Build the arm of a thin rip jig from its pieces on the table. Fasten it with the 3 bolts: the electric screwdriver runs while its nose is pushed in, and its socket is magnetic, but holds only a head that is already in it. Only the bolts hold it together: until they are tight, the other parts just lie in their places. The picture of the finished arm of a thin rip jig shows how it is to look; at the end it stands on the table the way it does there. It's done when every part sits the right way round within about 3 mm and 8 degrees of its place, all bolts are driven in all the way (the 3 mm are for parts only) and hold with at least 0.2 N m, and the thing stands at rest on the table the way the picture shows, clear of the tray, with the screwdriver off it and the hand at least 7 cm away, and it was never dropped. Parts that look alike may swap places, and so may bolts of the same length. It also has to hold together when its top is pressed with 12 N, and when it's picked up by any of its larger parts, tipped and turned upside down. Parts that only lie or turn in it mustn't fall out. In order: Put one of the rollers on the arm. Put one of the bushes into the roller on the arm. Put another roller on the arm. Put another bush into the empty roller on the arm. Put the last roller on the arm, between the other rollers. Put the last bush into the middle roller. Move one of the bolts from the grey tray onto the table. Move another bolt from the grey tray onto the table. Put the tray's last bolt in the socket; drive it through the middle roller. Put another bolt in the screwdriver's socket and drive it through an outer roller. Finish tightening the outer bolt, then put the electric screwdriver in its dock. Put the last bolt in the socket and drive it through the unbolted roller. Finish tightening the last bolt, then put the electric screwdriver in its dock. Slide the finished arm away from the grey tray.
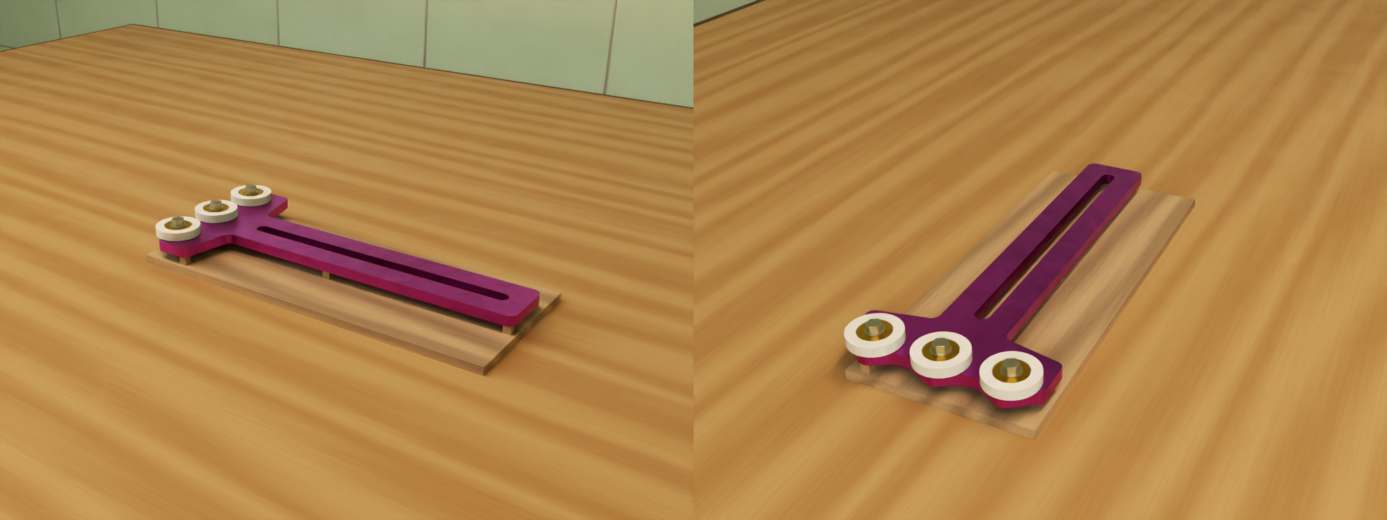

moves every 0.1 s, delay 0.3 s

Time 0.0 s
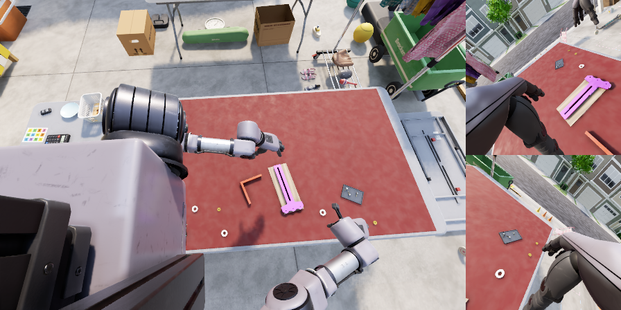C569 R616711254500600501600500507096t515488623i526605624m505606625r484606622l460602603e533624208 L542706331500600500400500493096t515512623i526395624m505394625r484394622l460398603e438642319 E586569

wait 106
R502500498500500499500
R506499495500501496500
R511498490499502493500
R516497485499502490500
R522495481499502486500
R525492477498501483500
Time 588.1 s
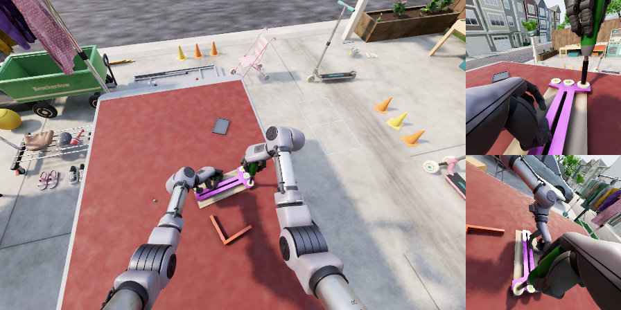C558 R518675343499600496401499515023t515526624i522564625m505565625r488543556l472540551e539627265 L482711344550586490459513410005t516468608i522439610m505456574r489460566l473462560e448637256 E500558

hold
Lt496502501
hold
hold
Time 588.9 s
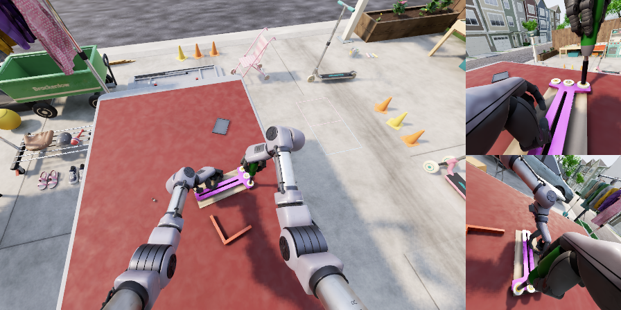C558 R518675343499600496401499515023t515526624i522564625m505565625r488543556l472540551e539627265 L482711344550586490459513410005t515468608i522439610m505456574r489460566l473462560e448637256 E500558

hold
hold
hold
hold
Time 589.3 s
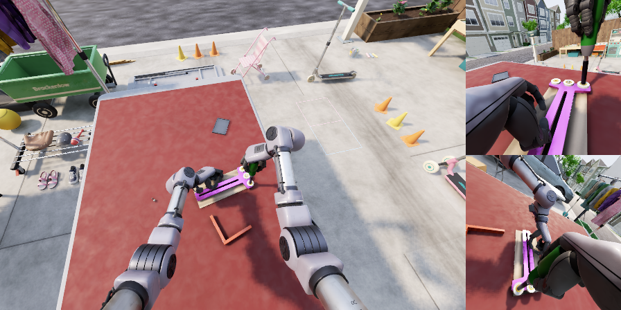C558 R518675343499600496401499515023t515526624i522564625m505565625r488543556l472540551e539627265 L482711344550586490459513410005t515468608i522439610m505456574r489460566l473462560e448637256 E500558

hold
hold
hold
hold
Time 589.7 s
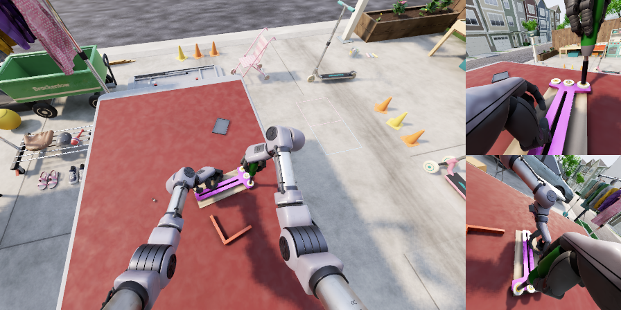C558 R518675343499600496401499515023t515526624i522564625m505565625r488543556l472540551e539627265 L482711344550586490459513410005t515468608i522439610m505456574r489460566l473462560e448637256 E500558

hold
hold
hold
hold
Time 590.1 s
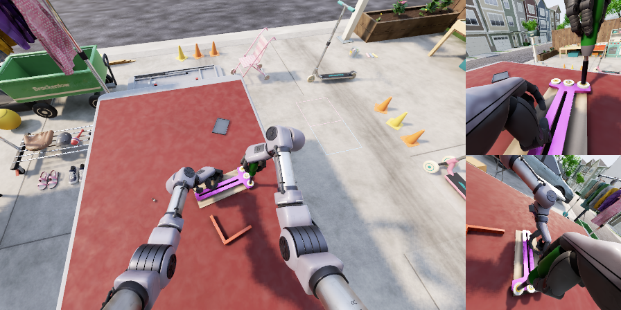C558 R518675343499600496401499515023t515526624i522564625m505565625r488543556l472540551e539627265 L482711344550586490459513410005t515468608i522439610m505456574r489460566l473462560e448637256 E500558

hold
Lt498501501
hold
hold
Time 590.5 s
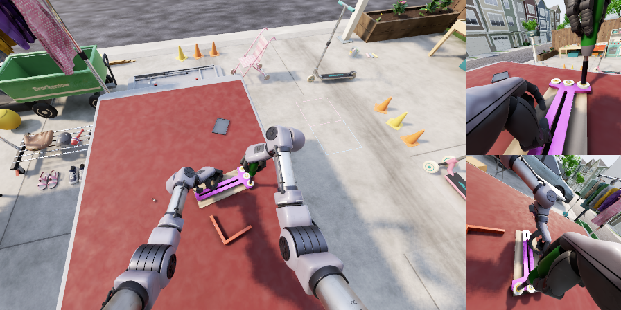C558 R518675343499600496401499515023t515526624i522564625m505565625r488543556l472540551e539627265 L482711344550586490459513410005t515468608i522439610m505456574r489460566l473462560e448637256 E500558

hold
hold
hold
hold
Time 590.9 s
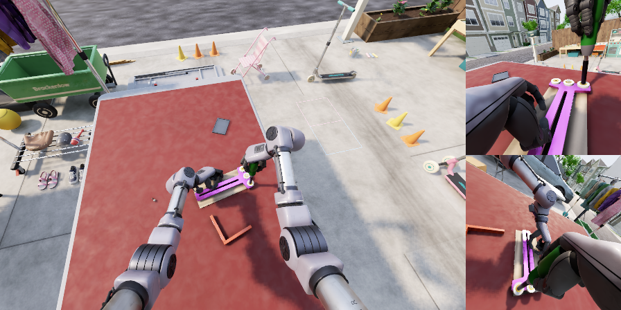C558 R518675343499600496401499515023t515526624i522564625m505565625r488543556l472540551e539627265 L482711344550586490459513410004t516468608i522439610m505456574r489460566l473462560e448637256 E500558

hold
Lt497501501
hold
hold
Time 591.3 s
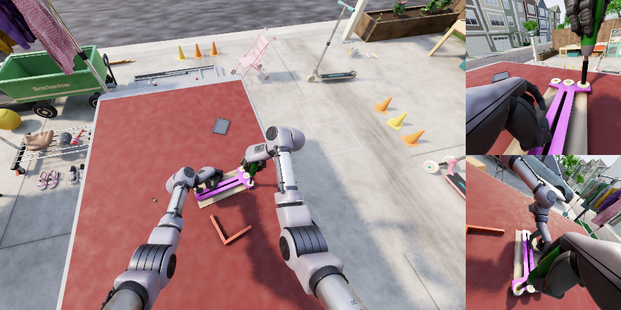C558 R518675343499600496401499515023t515526624i522564625m505565625r488543556l472540551e539627265 L482711344550586490459513410005t516468608i522439610m505456574r489460566l473462560e448637256 E500558

hold
hold
hold
hold
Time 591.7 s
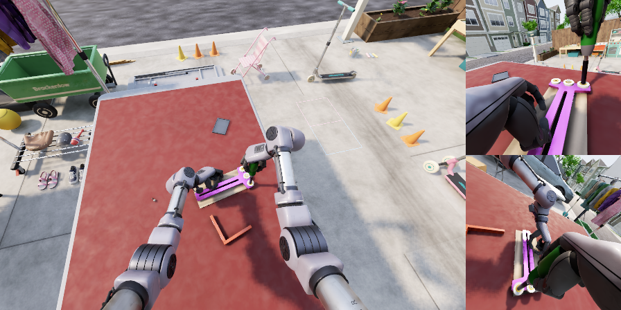C558 R518675343499600496401499515023t515526624i522564625m505565625r488543556l472540551e539627265 L482711344550586490459513410004t516468608i522439610m505456574r489460566l473462560e448637256 E500558

hold
hold
hold
hold
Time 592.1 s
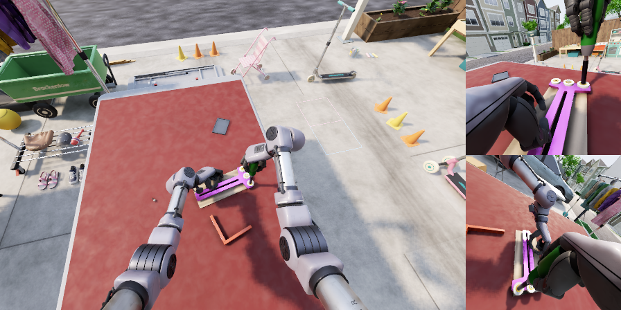C558 R518675343499600496401499515023t515526624i522564625m505565625r488543556l472540551e539627265 L482711344550586490459513410004t516468608i522439610m505456574r489460566l473462560e448637256 E500558

Rt504534486
hold
hold
hold
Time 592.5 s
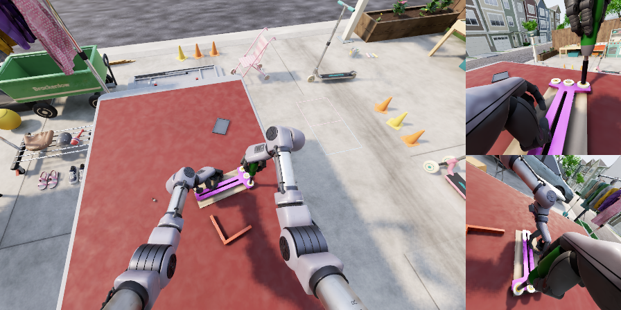C558 R518675343499600496401499515023t515526624i522564625m505565625r488543556l472540551e539627265 L482711344550586490459513410004t516468608i522439610m505456574r489460566l473462560e448637256 E500558

hold
hold
hold
hold
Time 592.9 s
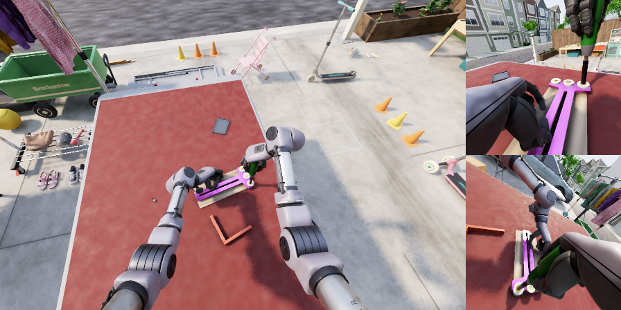C558 R518675343499600496401499515023t515527624i522565625m505565625r488543556l472540551e539627265 L482711344550586490459513410004t516468608i522439610m505456574r489460566l473462560e448637256 E500558

hold
hold
hold
hold
